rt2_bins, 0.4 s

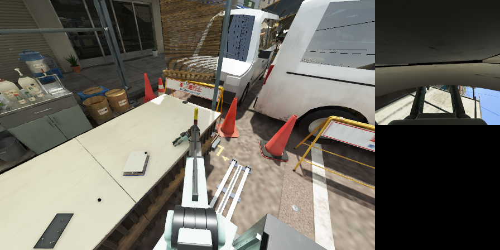R 563 -468 18, 45 77 -45, -86 50 0, 28. Base. Head -54 39. Camera 5 101 871, 46 -63 -63, -81 -59 0

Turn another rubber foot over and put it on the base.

0 128 128 132 123 132 128 220 128 128 128 128 128
